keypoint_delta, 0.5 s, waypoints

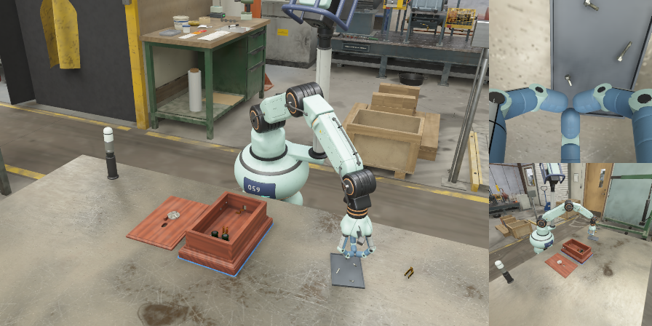R 357 868 1089, 7 100 -3, -82 8 56, 7, tips 0 -12 133, 10 6 133, -10 6 133. Base. Camera 907, 1 45 89, 100 -2 0

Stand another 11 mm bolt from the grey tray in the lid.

R506533489505500499494501498t500500500i500500500m500500500 B500500500
